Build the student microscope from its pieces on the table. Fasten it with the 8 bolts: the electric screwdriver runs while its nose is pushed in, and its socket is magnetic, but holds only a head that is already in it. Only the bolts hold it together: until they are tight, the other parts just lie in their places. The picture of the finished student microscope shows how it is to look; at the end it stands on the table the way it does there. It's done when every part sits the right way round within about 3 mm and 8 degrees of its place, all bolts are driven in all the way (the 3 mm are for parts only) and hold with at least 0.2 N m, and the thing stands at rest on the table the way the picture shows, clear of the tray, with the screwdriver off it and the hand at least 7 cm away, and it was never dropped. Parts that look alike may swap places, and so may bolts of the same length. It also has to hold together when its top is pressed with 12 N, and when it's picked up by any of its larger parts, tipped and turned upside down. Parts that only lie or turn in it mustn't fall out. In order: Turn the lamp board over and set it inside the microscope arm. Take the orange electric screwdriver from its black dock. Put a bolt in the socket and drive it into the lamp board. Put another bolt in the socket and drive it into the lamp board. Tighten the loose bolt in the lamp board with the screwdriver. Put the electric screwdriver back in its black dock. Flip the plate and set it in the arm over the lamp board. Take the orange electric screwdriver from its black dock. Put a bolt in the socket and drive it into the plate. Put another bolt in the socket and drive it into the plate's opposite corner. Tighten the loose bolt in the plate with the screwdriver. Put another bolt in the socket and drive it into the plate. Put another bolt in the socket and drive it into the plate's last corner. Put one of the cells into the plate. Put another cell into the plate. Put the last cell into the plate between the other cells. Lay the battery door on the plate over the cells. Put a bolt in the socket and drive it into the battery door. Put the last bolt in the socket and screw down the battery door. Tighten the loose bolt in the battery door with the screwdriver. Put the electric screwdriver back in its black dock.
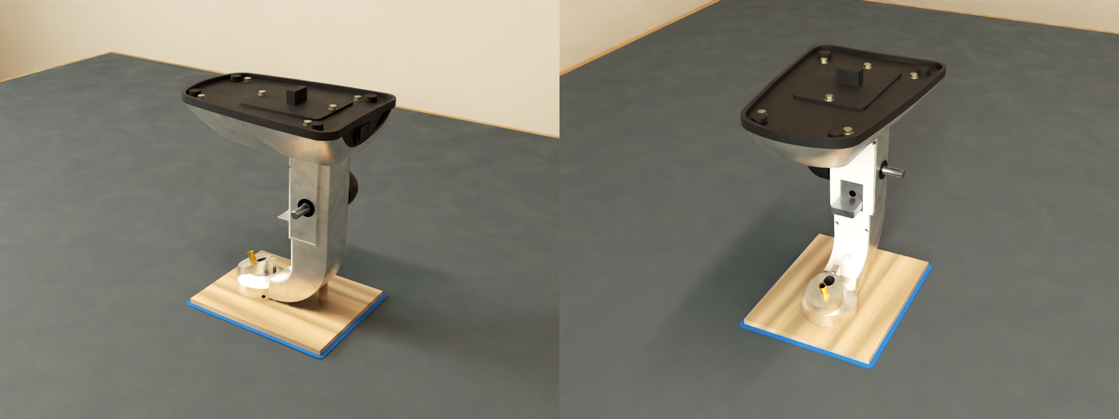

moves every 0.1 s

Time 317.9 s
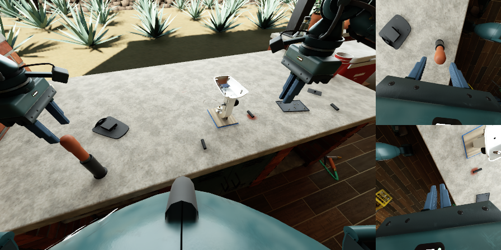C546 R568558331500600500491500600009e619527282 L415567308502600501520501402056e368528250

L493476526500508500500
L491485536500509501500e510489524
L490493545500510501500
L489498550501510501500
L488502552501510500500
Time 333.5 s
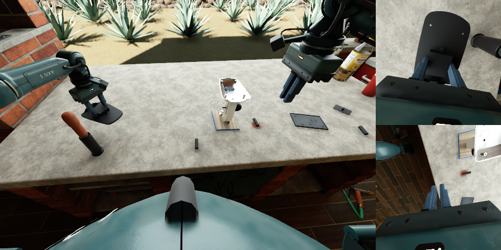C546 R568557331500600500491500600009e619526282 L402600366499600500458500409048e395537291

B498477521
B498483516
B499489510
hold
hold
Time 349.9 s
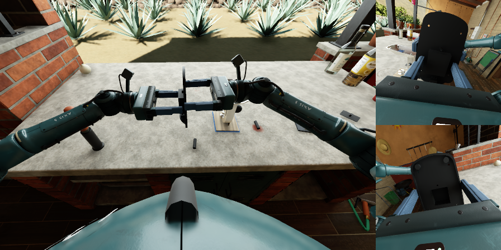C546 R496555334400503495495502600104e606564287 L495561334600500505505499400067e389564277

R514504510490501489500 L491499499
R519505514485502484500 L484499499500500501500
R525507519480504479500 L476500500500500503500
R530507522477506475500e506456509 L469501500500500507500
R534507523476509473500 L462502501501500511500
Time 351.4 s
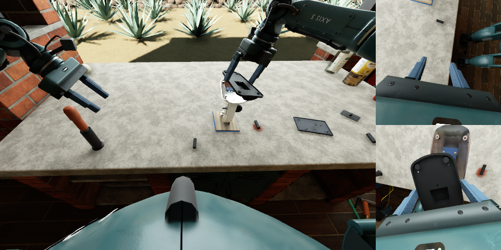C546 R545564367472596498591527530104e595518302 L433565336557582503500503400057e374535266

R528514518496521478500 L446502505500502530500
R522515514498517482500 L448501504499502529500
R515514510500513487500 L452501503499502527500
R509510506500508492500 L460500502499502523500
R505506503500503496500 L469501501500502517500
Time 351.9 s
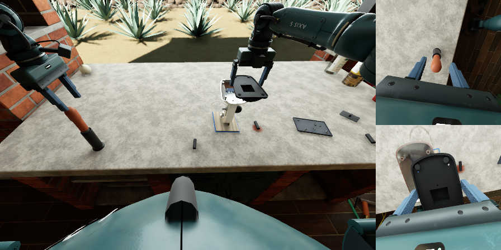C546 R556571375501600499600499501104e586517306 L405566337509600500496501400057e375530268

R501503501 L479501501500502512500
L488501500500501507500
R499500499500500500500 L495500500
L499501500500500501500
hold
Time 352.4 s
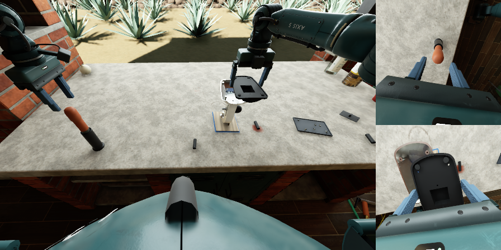C546 R556572375501600499600499501104e585517306 L400567337500600500495500400057e375529268

hold
hold
R500500500
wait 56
R499500501
R497500503
R493501505
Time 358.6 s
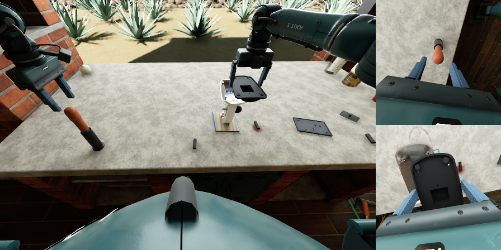C546 R555572375501600499600499501104e584517306 L401567337500600500495500400057e375529268

R490502508
R487502510501501500500
R485501511
R486503511
R488505510
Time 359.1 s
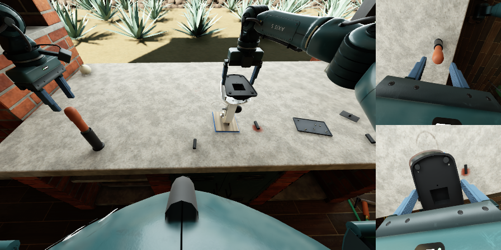C546 R549573380501600499600499500104e575519310 L401567337500600500495500400057e375529268

R491508508
R493509505
R497509502
R499507501
R500505501
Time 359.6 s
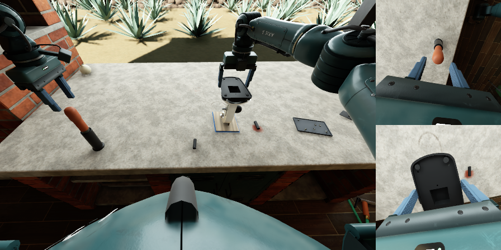C546 R546578382501600499600499500104e570522311 L401567337500600500495500400057e375529268

R500504500
hold
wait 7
R500500500
R500501500
R500502500500500499500
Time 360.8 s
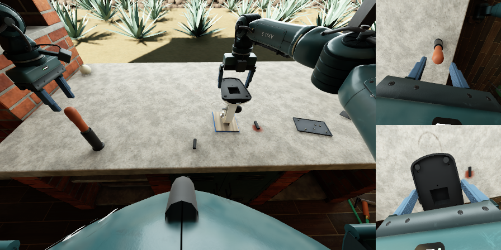C546 R546579382501600500600499500104e570523311 L401567337500600500495500400057e375529268

R500502500
R500502500
R500502500
R500500500
hold
hold
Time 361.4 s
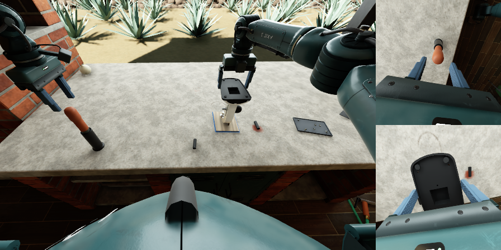C546 R546579382502600500600498500104e570523311 L401567337500600500495500400057e375529268

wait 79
R500500500500500500514
hold
hold
hold
hold
R500499500
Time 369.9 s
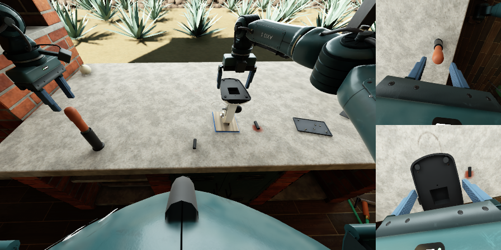C546 R546579382502600500600498500110e570523311 L401567337500600500495500400057e375529268

R500496500
R500491499
R500486498
R502481495
R505476490
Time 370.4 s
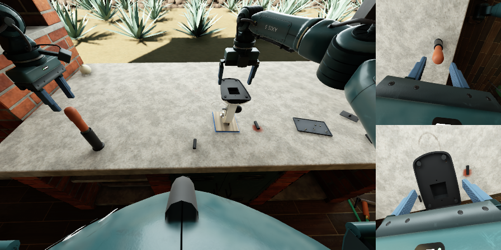C546 R546574381502600500600498500110e571520311 L401567337500600500495500400057e375529268

R509475482
R513476474
R516481465
R517487459500500501500
R517492457
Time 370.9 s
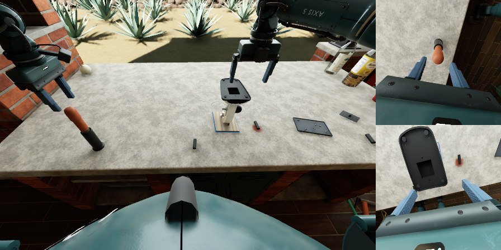C546 R554562365501600501600499500110e591512302 L401567337500600500495500400057e375529268

R518495456
R519496455
R519496455
R517495456e532499469
R516495459499501501500
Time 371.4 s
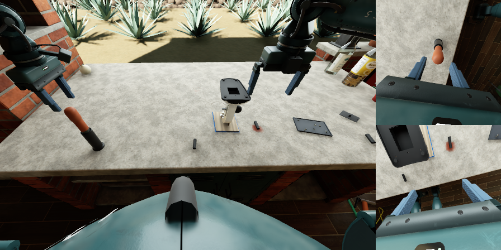C546 R563560342501600501600499500110e611511287 L401567337500600500495500400057e375529268

R514495465
R513496473
R509496482
R505497489
R502499495
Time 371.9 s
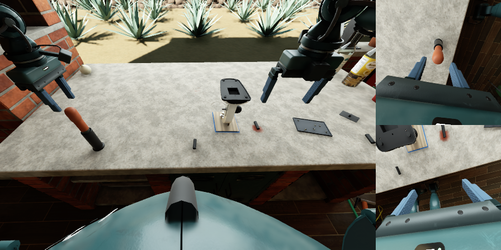C546 R568558331500600500600500499110e620513277 L401567337500600500495500400057e375529268

R501500499
hold
hold
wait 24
L500501500
L500504500
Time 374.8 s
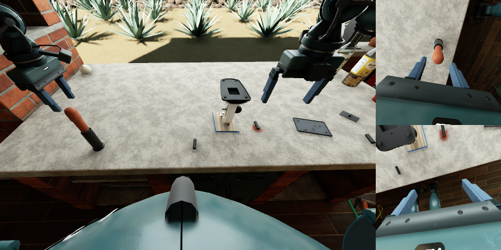C546 R569558331500600500600500499110e620513277 L401567337500600500495500400057e375529268

L500510500
L499517501
L499524501500500499500
L499529501
L500532500
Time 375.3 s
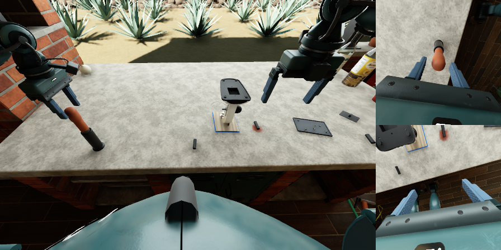C546 R569558331500600500600500499110e620513277 L400577337501600500495500400057e375533267

L500532499
L500528499
L499522499
L500515500
L500508500
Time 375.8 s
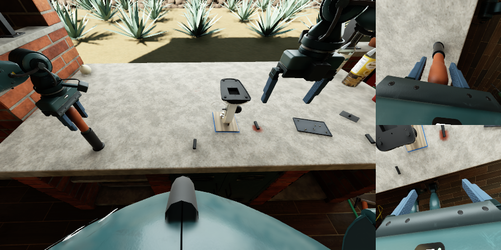C546 R569558331500600500600500499110e620513277 L400589337501600500495500400057e374537266

L500504501
hold
hold
L500500500500500500460
L500500500500500500460
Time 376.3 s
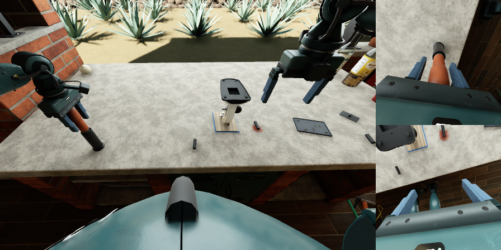C546 R569558331500600500600500499110e620513277 L400591337501600500495500400055e374537267

L500500500499500500460
L500500500500500500460
L500500500500500500463
hold
hold
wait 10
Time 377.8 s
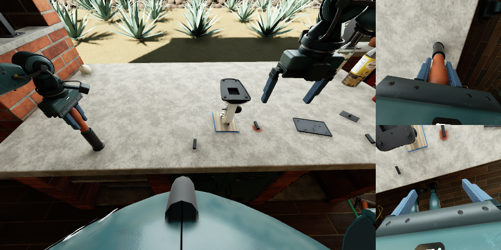C546 R569558331500600500600500499110e620513277 L400591337501600500495500400035e374537267

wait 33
L500498500
L500495500
L500490500
L500484500
L500477499
L500471499
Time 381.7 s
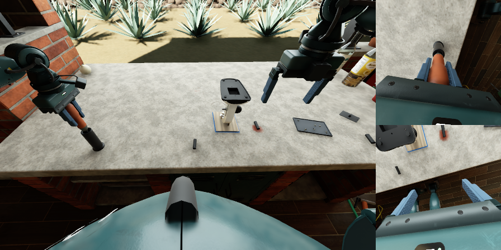C546 R569558331500600500600500499110e620513277 L400585337501600500495500400034e374535267

L500466500
L500463501
L500462501
L500463500
L500465500
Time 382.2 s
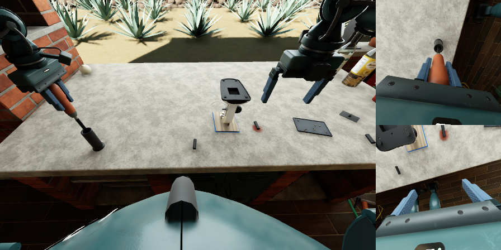C546 R569558331500600500600500499110e620513277 L400569337501600500495500400034e375530268

L500468500
L501472500
L501479500e503489502
Re500498499 L500485500
L500490500
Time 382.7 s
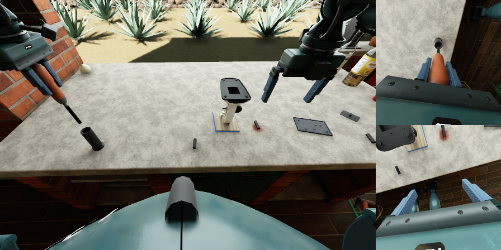C546 R569558331500600500600500499110e620512277 L400554337501600500495500400034e377524270

hold
hold
hold
hold
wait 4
B501498499
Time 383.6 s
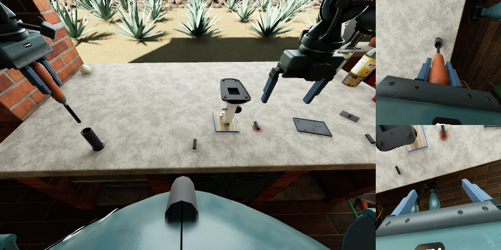C546 R569558331500600500600500499110e620512277 L400553337501600500495500400034e377524271

B501495497
B502490495
B504486493
B505482491
B506478488
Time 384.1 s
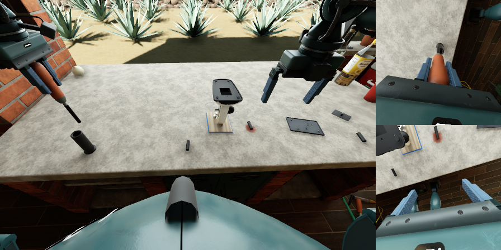C546 R569558331501600500600499499110e618512277 L400553337501600500495500400034e376524270

B507474486
B508471485
B508468484
B509466482
B510464481
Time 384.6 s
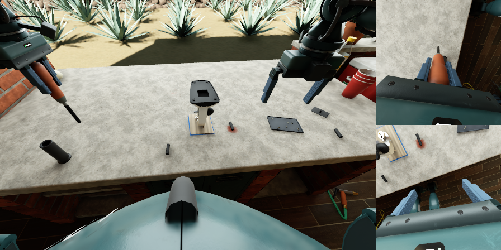C546 R569558331500600500600500499110e618512277 L400553337501600500495500400034e375524269

B510462480
B510461480
B510460479
B510460479
B510460479
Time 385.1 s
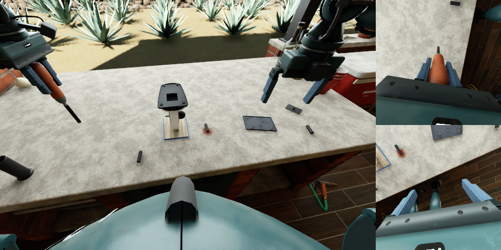C546 R569558331500600500600500499110e617512277 L400553337501600500495500400034e375524269

B510461479
B510462480
B510463481
B509465482
B509468483
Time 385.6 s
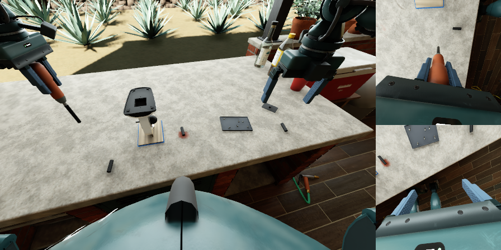C546 R569558331500600500600500499110e620512276 L400553337501600500495500400034e377524270

B508471484
B507474486
B506477488
B505481490
B504485492
